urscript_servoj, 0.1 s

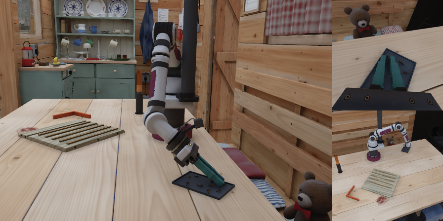R joints -75 60 95 56 62 15, -65 466 777, -73 25 -64, 32 95 0, 11. Camera 188 1221 1149, -13 -97 -22, -99 12 2
servoj([-1.3035, 1.0492, 1.6536, 0.9859, 1.0838, 0.2635])
rq_move(219)

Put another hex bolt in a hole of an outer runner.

servoj([-1.3043, 1.0509, 1.6530, 0.9859, 1.0817, 0.2645])
rq_move(254)
